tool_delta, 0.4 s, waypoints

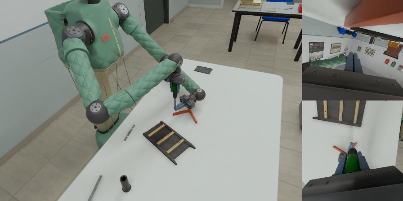R 92 760 977, 0 100 0, -88 1 47, 31. L 101 919 982, -84 9 -53, 53 1 -85, 2. Camera 1011, -5 65 76, 100 8 0

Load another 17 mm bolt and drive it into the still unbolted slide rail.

R500500507500500500469 L500499500500500500499
